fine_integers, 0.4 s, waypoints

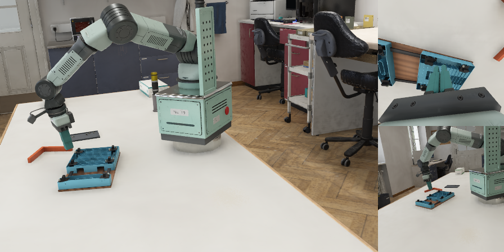R 315 388 854, -7 -14 -99, 86 -51 2, 6. Camera -783 1411 1347, 48 -83 -30, -87 -48 -6
31455,38805,85446,26486,14984,-1972,589

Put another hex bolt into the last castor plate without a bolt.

29044,41651,84455,27557,12247,-3446,0
